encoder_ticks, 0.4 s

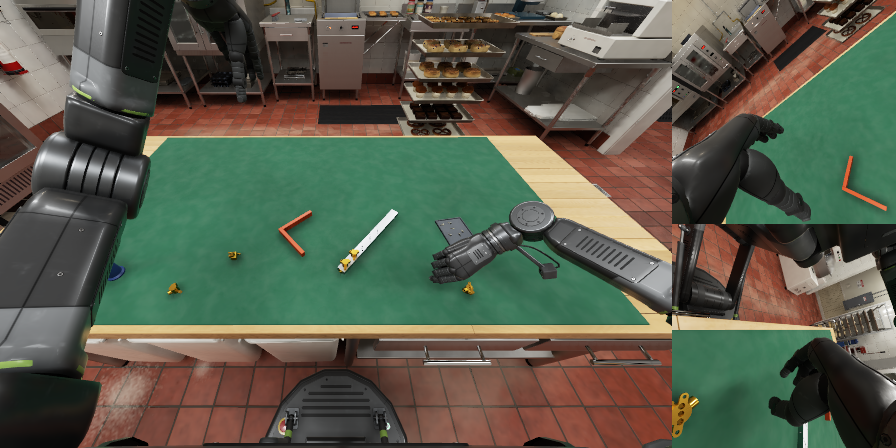R joints 53 70 -64 100 123 -71 -120, 384 -267 75, 28 31 -91, -62 78 8, 18, tips 15 24 124, 15 70 126, 7 44 74, -10 40 66, -21 39 59. L joints 94 18 -36 77 43 -114 31, 582 162 448, 0 0 -100, -100 0 0, 96, tips 15 12 123, 21 -106 124, 4 -106 125, -13 -107 122, -28 -104 102. Torso joints 268. Base. Head 0 46. Camera 103 -2 595, 65 0 -76, 0 -100 0
2656,2840,1317,3181,3448,1240,684,18,15,24,124,15,70,126,7,44,74,-10,40,66,-21,39,59,3123,2255,1635,2923,2539,756,2405,96,15,12,123,21,-106,124,4,-106,125,-13,-107,122,-28,-104,102,268,0,0,2048,2048,2567

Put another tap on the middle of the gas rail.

2579,2986,1332,3188,3516,1322,685,19,15,23,124,15,70,126,7,44,74,-10,41,65,-21,39,59,3123,2255,1634,2922,2539,757,2404,96,15,12,123,21,-106,124,4,-106,125,-13,-107,122,-28,-104,102,268,0,0,2048,2048,2568
